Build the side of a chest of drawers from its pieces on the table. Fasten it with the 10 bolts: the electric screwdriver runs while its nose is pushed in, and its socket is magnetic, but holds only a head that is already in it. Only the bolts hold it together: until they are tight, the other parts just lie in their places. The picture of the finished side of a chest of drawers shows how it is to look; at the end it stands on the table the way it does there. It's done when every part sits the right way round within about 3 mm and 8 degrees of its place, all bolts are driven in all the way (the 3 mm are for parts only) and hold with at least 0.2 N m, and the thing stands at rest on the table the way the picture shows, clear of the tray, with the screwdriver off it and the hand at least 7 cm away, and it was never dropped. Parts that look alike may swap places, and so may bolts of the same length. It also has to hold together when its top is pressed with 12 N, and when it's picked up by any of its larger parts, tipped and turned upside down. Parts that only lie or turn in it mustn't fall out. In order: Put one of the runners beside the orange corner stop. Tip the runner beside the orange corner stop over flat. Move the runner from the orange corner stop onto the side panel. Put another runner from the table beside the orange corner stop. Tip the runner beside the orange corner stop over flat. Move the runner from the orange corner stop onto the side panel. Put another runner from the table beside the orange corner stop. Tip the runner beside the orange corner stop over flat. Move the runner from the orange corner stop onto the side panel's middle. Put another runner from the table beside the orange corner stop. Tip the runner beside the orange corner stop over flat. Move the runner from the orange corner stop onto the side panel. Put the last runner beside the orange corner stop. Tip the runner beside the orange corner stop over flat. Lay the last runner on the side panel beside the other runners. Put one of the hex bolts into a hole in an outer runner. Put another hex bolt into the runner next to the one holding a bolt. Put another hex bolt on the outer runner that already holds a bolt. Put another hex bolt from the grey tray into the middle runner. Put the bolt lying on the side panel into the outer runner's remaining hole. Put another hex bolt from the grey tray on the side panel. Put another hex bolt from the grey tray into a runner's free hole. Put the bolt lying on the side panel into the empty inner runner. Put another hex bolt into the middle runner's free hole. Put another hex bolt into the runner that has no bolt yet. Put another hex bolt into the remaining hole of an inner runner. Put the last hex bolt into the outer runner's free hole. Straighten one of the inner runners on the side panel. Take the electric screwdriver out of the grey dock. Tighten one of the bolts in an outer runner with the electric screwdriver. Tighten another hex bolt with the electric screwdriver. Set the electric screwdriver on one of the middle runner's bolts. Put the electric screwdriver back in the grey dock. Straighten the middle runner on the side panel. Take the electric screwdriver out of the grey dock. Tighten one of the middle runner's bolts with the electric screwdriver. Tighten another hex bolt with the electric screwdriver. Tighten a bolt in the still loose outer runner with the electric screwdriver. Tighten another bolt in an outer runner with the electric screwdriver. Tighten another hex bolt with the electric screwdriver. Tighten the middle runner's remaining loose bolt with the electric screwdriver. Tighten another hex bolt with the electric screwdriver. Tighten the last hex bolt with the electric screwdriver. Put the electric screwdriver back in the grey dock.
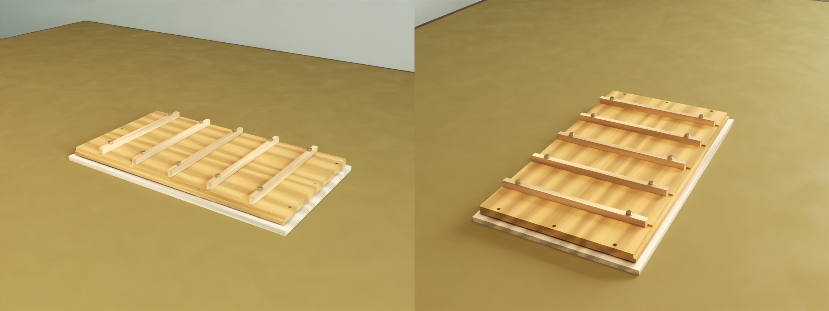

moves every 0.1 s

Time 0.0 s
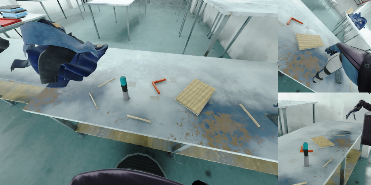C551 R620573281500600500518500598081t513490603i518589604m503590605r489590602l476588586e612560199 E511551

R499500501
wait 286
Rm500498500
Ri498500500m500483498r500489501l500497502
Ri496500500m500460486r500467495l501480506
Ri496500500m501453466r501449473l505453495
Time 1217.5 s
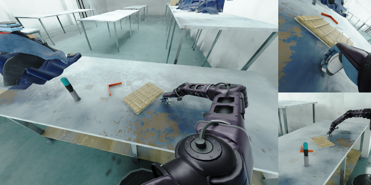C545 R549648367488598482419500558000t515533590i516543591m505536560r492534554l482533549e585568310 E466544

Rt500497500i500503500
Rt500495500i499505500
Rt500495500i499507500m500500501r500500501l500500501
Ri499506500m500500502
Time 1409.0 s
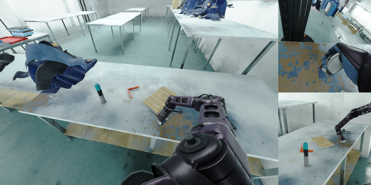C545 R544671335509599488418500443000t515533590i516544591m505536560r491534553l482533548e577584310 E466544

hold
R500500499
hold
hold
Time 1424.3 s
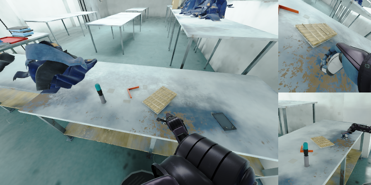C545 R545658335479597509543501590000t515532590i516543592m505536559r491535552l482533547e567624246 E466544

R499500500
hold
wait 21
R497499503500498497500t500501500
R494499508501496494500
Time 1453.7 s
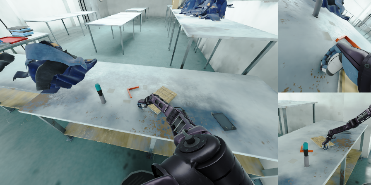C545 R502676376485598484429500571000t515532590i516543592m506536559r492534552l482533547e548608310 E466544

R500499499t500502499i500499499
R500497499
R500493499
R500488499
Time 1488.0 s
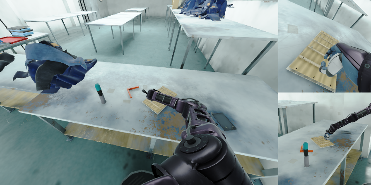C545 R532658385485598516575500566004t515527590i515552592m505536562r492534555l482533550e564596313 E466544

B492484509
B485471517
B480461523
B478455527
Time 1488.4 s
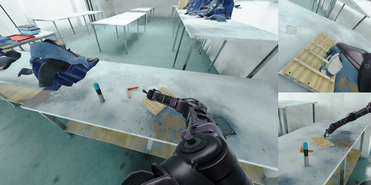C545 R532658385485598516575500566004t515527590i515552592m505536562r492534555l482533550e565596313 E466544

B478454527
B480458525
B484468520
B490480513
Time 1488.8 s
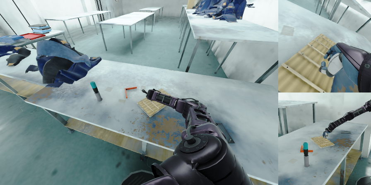C545 R531658384485597516575501566004t515527590i515552592m505536562r492534555l482533550e562596312 E466544

B495491506
B494490506
B486479513
B478467522
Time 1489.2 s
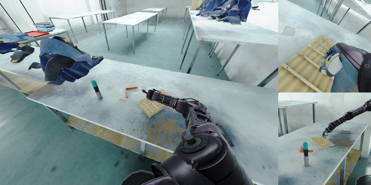C545 R533658385486598516575500566004t515527590i515552592m505536562r492534555l482533550e565596312 E466544

B473458527
B471455528
B473457527
B477464523
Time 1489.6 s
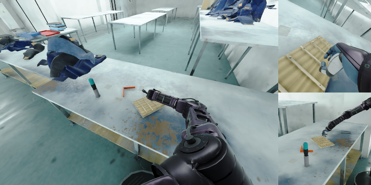C545 R531658385485597516575500566004t515527590i515552592m505536562r492534555l482533550e561596312 E466544

B485476516
B493490507
hold
hold
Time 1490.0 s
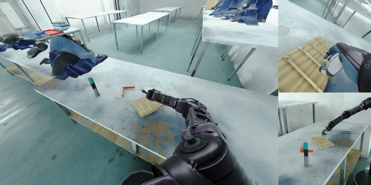C545 R531658384485598517575500566004t515527590i515552592m505536562r492534555l482533550e564596313 E466544

hold
hold
hold
hold
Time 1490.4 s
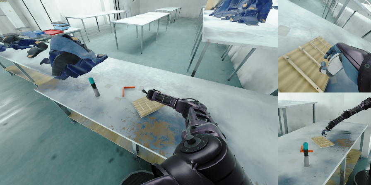C545 R531658385485598516575500566004t515527590i515552592m505536562r492534555l482533550e564596313 E466544

hold
hold
hold
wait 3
R497499499500498500500t500502500i500498500
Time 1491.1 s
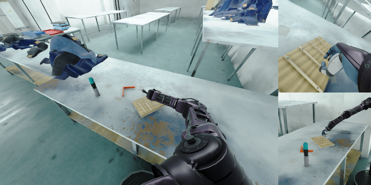C545 R531658385485598516575500567004t515527590i515552592m505536562r492534555l482533550e564596313 E466544

R492499498500495500500t501505498i501495498m500500498r500500499l500500499
R486499497500491500500t501509496i502491496m500500497r500500497l500500498
R481500496500487500500t500499501i500501501m500500501r500500501l500500501
R478500496500484500500i499504502m500500502r500500501l500500501
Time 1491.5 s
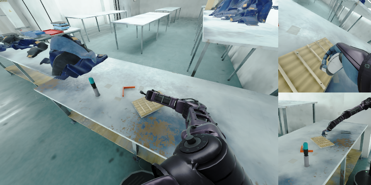C545 R526658384483598514566500575000t515533588i516546590m505536561r492534554l482533549e564596313 E466544

R475500495500483500500
R474500495500482500500
R474501496500482500500
R474501497500481500500
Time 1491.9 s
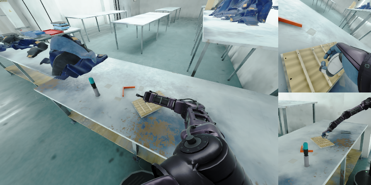C545 R516658382481598509545500589002t515529591i515550592m505536563r492534555l482533550e563596313 E466544

R473501497501481501500
R473500496501482501500
R474500495500482500500
R475500495500481500500
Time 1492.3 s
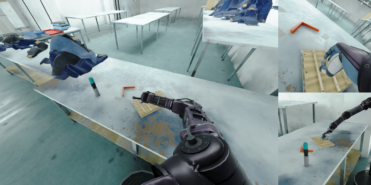C545 R503659381479598503516500599002t515528591i515550592m505536563r492534555l482533550e560597314 E466544

R474500496500481500500
R474500495500482500500e491496506
R474500495500482501500
R475500495500482501500
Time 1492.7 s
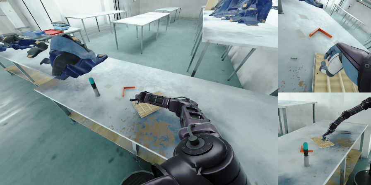C545 R492660379478597497489500599002t515528591i515550592m505536563r492534555l482533550e557596316 E466544

R475500495500482500500
R474500495500482500500
R474501495500482500500
R476503495500484500500
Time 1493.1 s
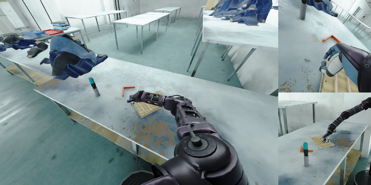C545 R482660377480598492464500593002t515528591i515550592m505536563r492534555l482533550e551596319 E466544

R481506496500487500500
R487510497500491500500
R492513497500494500500
R496514497
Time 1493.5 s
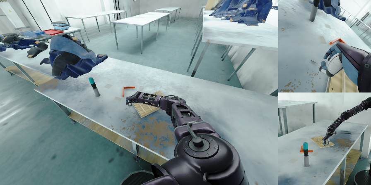C545 R477664376481598489453501588002t515528591i515550592m505536563r492534555l482533550e545597320 E466544

R498514498
R499513499
R499512499500500500500
R500508499
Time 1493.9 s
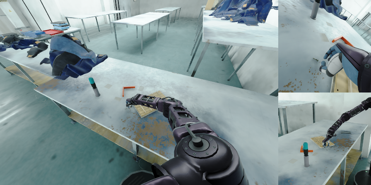C545 R477670376481597489452501588002t515528591i515550592m505536563r492534555l482533550e541599319 E466544

hold
hold
hold
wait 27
R499500498
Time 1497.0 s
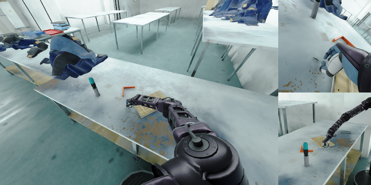C545 R477671376481597489452501588002t515528591i515550592m505536563r492534555l482533550e541599319 E466544

R496501498
R493502497
R491503496
R491505495500501500500
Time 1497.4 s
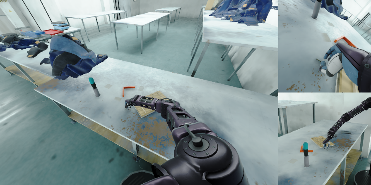C545 R474672375481597489452501588002t515528591i515550592m505536563r492534555l482533550e539600318 E466544

R491506496
R493506497
R495506498
R497506498
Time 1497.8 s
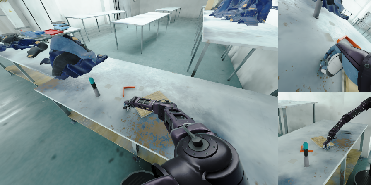C545 R471675374480597489453501588002t515528591i515550592m505536563r492534555l482533550e535602317 E466544

R499504498
R500502498
R500501499
hold
hold
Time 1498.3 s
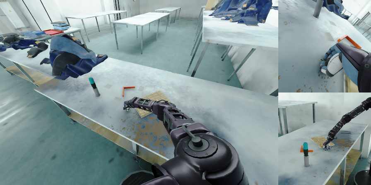C545 R471676374480597489453501588002t515529590i515550591m505536563r492534555l482533550e534602317 E466544

hold
Rt499499501
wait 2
Rt500504500i501495500
R500500499
Ri500495500
Rt500503500i500496500
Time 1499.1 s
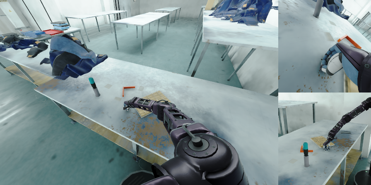C545 R471676374480597489453501588000t515532590i516545591m505536563r492534555l482533550e534602317 E466544

R500500499i500496500
R500501499t500498500i500500501
Rt500501499i500498499m500500499r500500499l500500499
Rm500500498r500500498l500500498
